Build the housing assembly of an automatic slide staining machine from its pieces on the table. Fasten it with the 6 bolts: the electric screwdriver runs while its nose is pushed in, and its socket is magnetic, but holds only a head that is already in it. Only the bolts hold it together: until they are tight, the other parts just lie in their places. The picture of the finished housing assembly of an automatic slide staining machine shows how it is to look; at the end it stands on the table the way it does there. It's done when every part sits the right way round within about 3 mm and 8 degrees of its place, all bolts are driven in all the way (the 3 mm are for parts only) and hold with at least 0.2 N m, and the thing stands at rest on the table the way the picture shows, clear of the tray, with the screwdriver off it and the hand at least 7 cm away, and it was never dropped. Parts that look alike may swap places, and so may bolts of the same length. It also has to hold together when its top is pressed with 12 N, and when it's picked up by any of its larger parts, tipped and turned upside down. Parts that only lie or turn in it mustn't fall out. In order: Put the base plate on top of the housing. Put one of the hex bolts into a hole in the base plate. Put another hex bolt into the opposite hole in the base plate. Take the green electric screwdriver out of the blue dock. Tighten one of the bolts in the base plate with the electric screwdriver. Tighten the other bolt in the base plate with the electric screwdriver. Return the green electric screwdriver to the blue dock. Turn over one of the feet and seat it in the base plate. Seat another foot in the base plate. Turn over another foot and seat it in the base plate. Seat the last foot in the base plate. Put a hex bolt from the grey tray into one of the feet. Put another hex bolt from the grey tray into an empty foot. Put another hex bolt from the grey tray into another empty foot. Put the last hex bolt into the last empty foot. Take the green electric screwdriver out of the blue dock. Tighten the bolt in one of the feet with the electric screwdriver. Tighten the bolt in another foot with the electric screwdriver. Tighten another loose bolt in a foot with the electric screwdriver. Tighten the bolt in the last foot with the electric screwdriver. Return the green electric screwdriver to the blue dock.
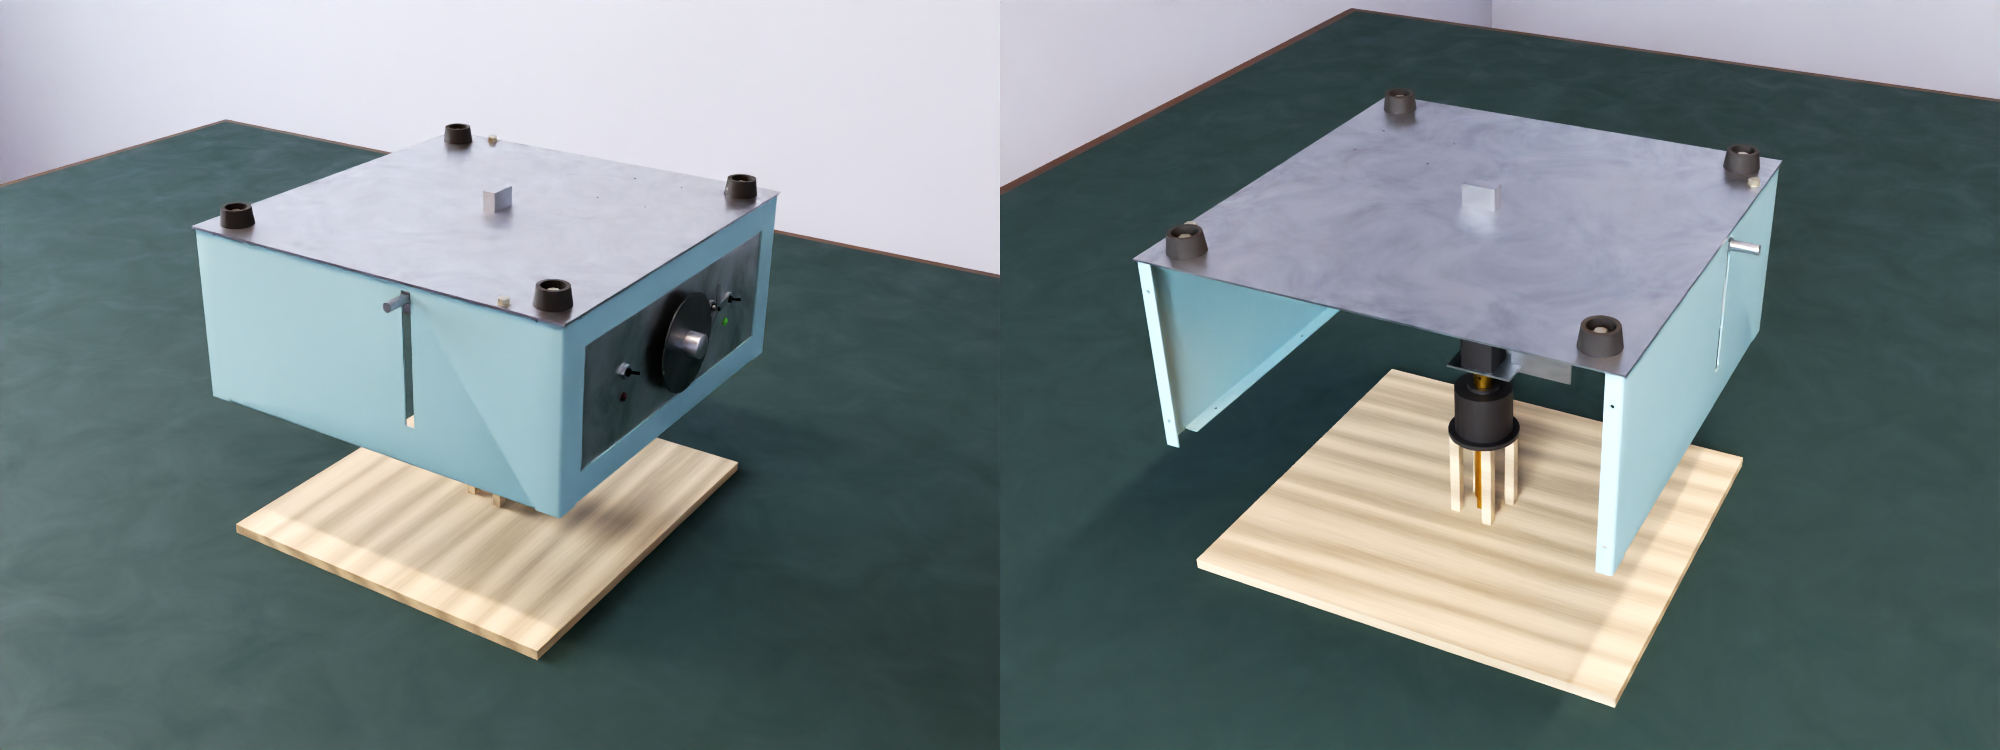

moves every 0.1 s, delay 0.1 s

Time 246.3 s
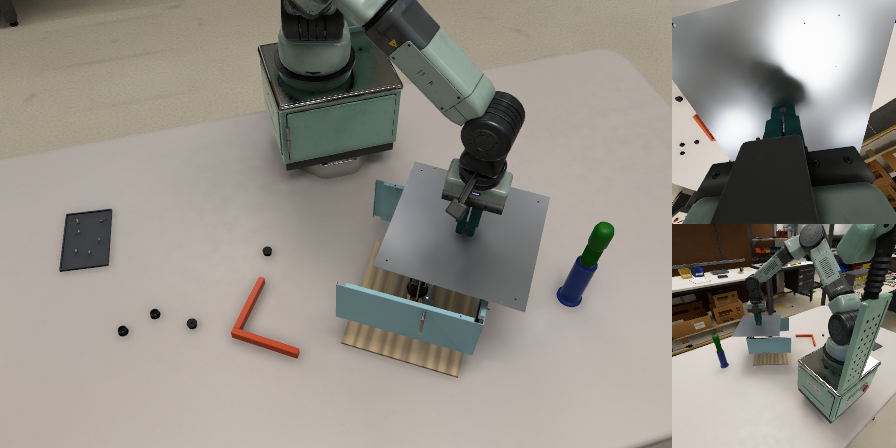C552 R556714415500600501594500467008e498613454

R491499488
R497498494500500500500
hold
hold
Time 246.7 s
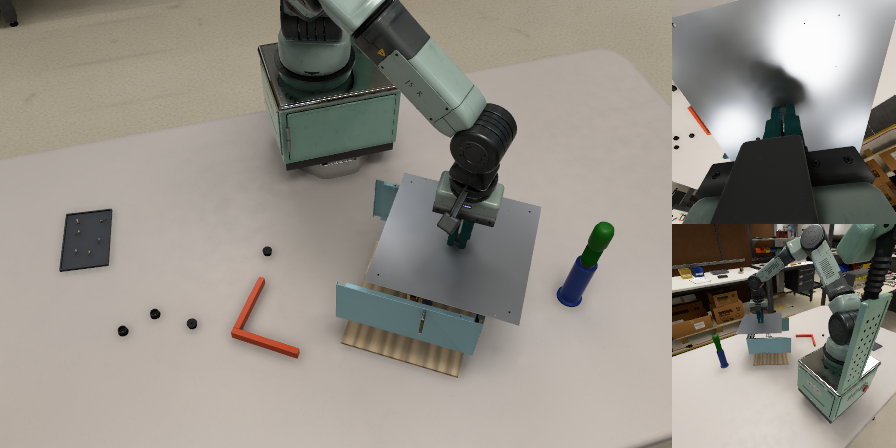C552 R553714411500600500595500468008e495615452

R500498501500499500500
hold
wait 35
R498500501
R494501502
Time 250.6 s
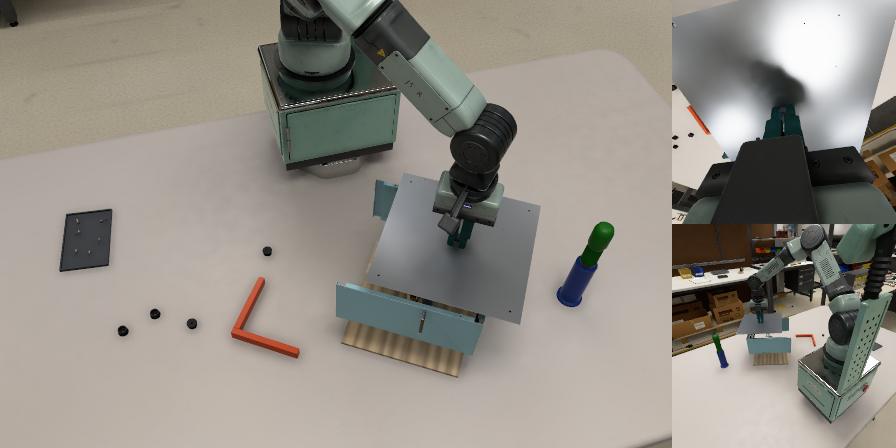C552 R553714411500600501595500469008e495615452

R487504504
R482506505499500500500
R480507507
R480508507
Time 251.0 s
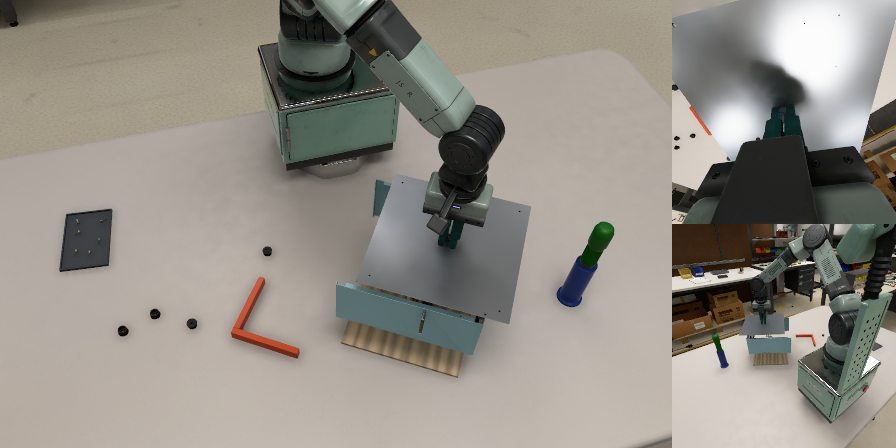C552 R548716413500600500595500469008e493614453

R484508506
R489506503
R495503501
R498502500
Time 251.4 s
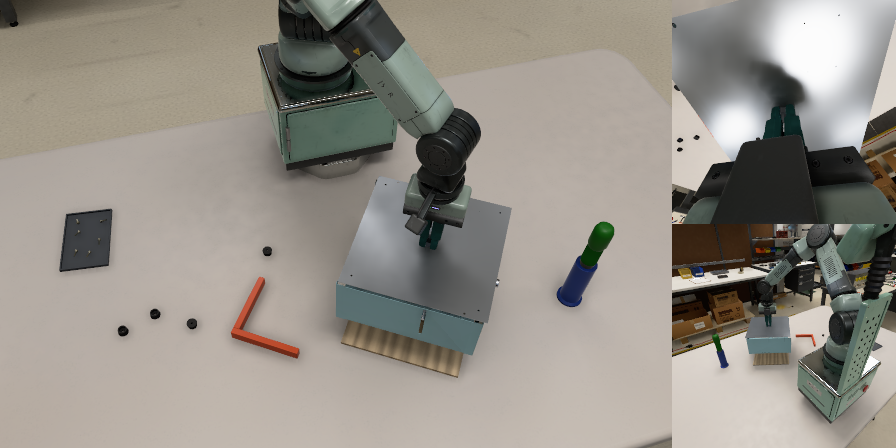C552 R542720415500600500595500469008e489612454

hold
hold
hold
R500498500
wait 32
R500499500499500501500
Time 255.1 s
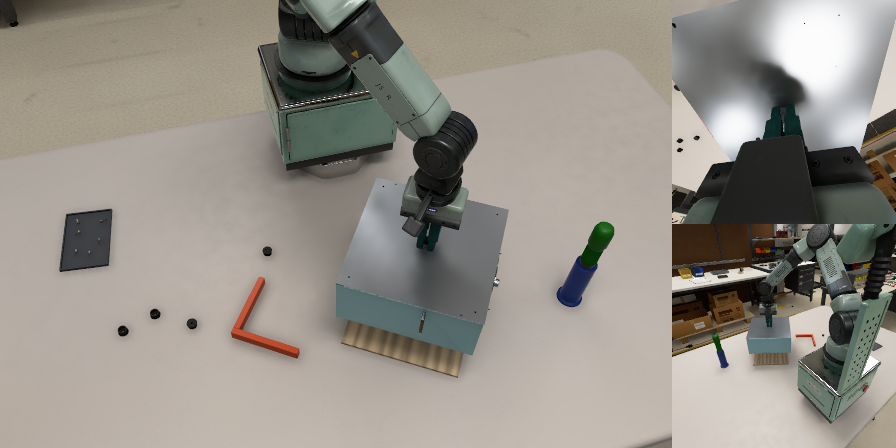C552 R541721415500600500595500469008e489613453

R500500501
R500501501
R500501500
hold
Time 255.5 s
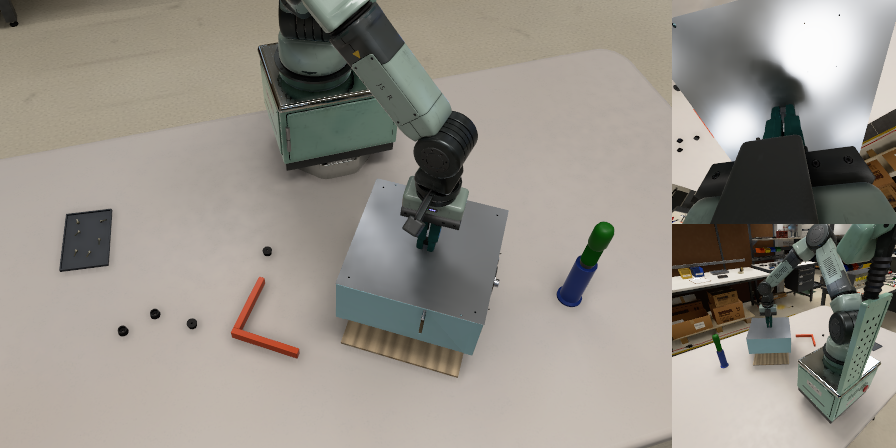C552 R541722415499600499595500469008e490613453

R500500500
hold
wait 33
R499499500
R499498500
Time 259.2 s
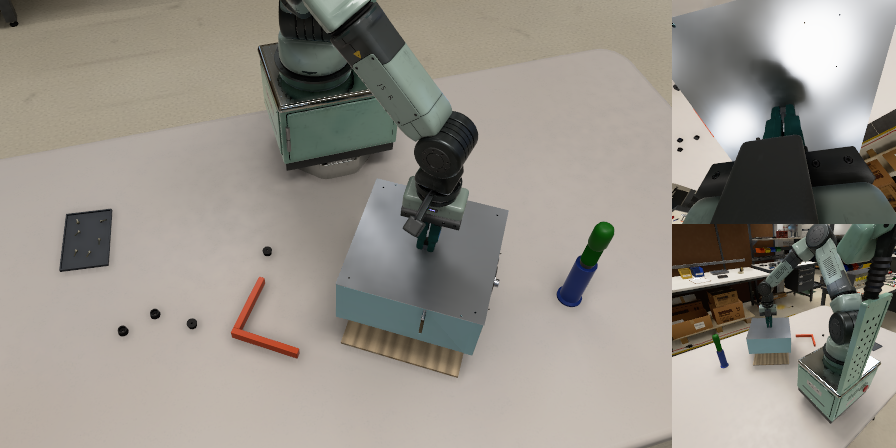C552 R541722415499600499595501469008e490613453

hold
hold
R500498500
R500499500
hold
R500500500
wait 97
R500502500500500500514
R500502500500500500513
hold
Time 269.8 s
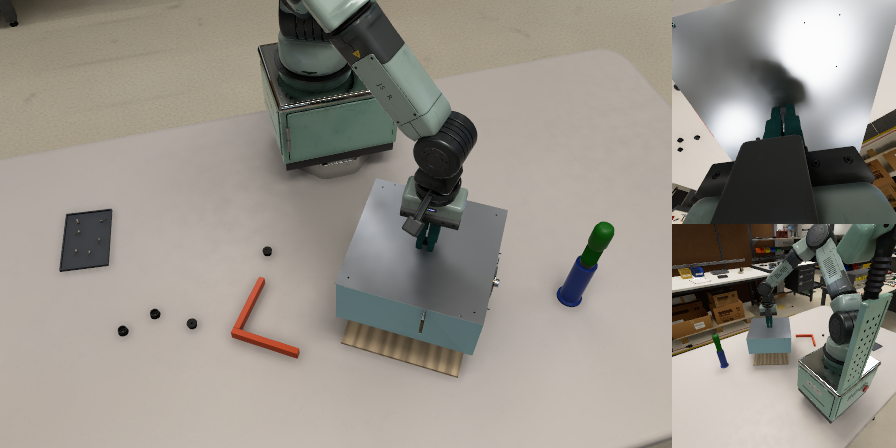C552 R541722415499600499595501469008e490613453

hold
R500498500
R500495500
R496490501500502500500
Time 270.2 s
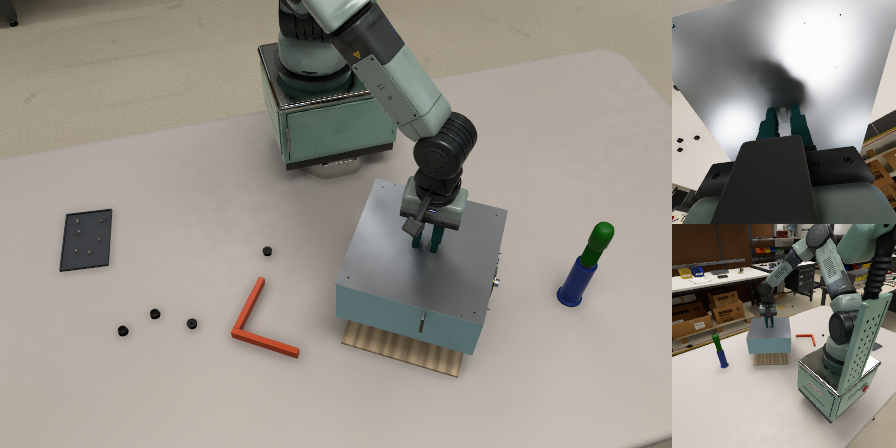C552 R541722415499600499595501469021e490613453

R490485502500507500500
R480482504500514500500
R468483507500522500500
R459488509500529500540
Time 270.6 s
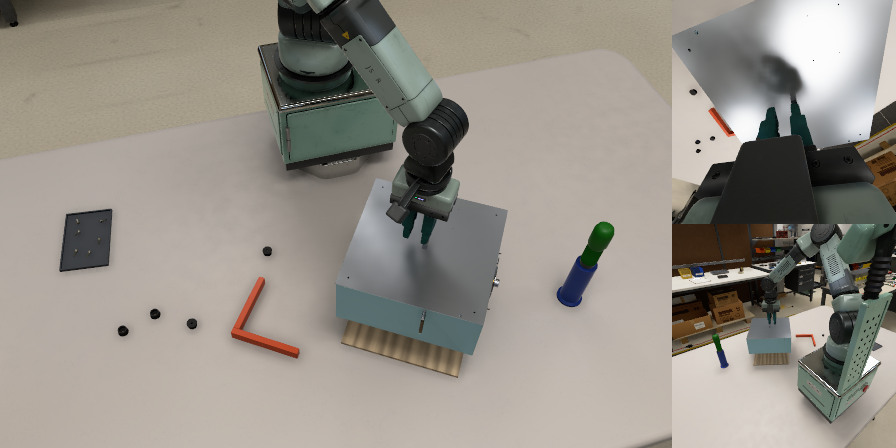C552 R535716416499600499590501456021e487608458

R454495511501535500540
R451501511501539500540
R451503511500540500540
R453504510500541500540
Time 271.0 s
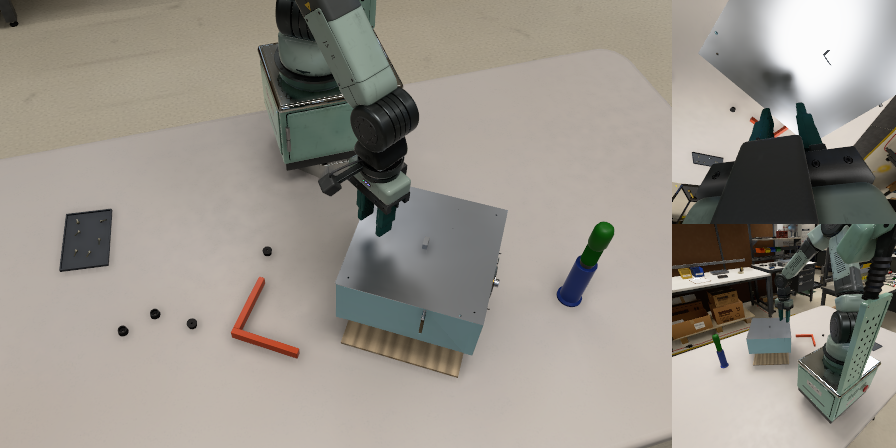C552 R516714421499600500557501418042e482601468

R456505509500540500535
R457506509501539500500
R459505509500539500500
R459505509500540500500
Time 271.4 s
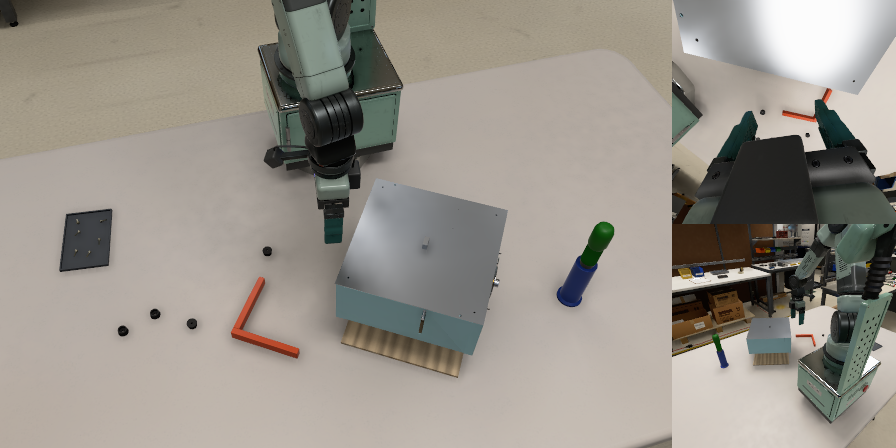C552 R498716424499600501504501400084e479597475

R460505509500540500500
R461506508501539500500
R462506508501539500500
R463506507500539501500
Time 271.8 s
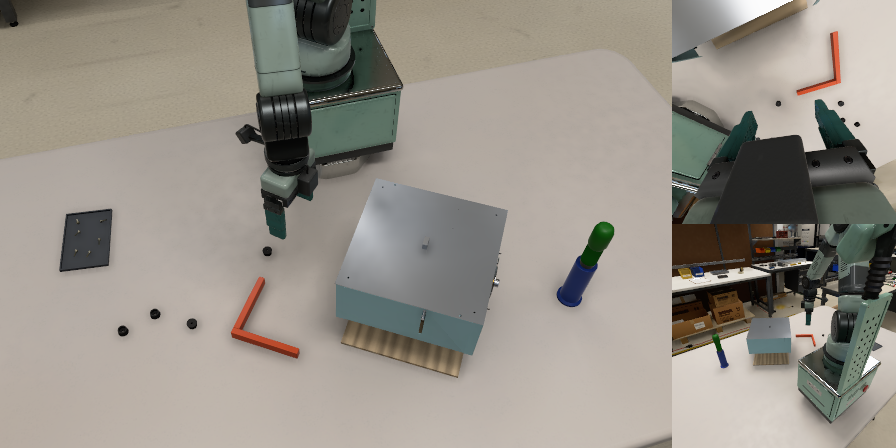C552 R482719428500600501448501415084e477596478

R463506507500539501500
R462506507500539500500
R461505507500539500500
R462505508500540500500
